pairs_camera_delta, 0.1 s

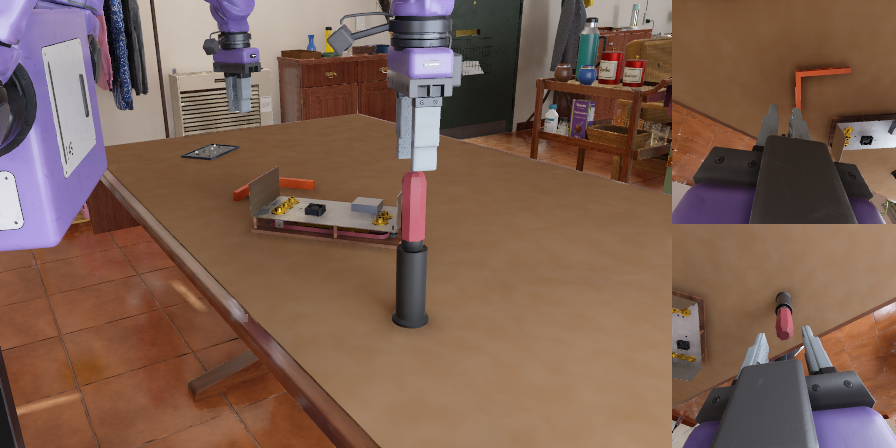R 94 -83 711, 2 94 35, 17 34 -92, 50. L -210 -257 1311, 2 94 35, 82 18 -54, 19. Base. Camera 1155, -2 -94 -35

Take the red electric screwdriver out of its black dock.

R: position x=+0 y=+22 z=+8 rotation rx=+0.1 ry=+8.0 rz=+3.0 | L: position x=+0 y=+0 z=+0 | base forward=+0 left=+0 turn_left=+0.0
